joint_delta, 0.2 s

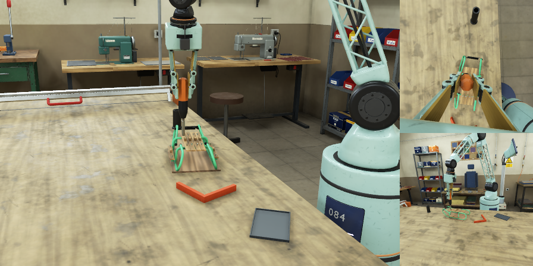R joints 65 19 116 -12 41 68, 259 -602 245, -10 -13 -99, -83 56 1, 33. Torso joints 9. Base. Camera 1208 527 547, -64 -70 -30, -74 67 1

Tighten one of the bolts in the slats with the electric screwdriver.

R499501501495500506468
